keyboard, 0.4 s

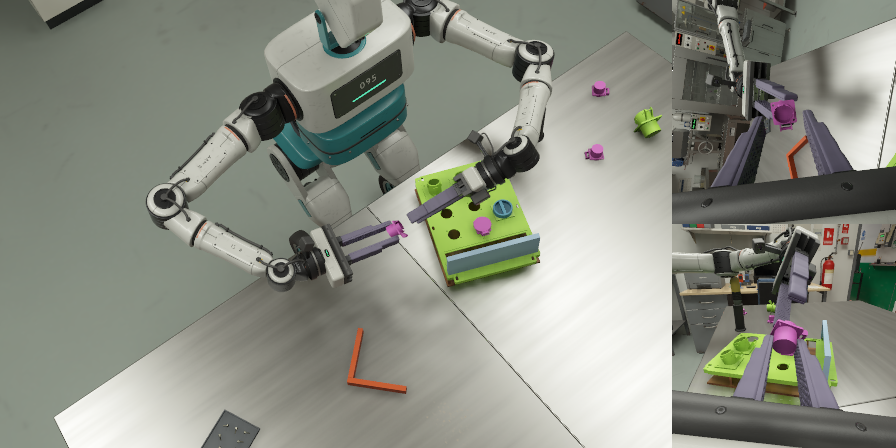R -84 1487 880, 91 11 40, 38 14 -91, 28. L -22 1456 900, -88 39 -29, 21 84 49, 48. Base. Camera 1663, -12 85 52, 99 14 0

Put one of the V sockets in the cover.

R> x12 L> a4 f2 s2
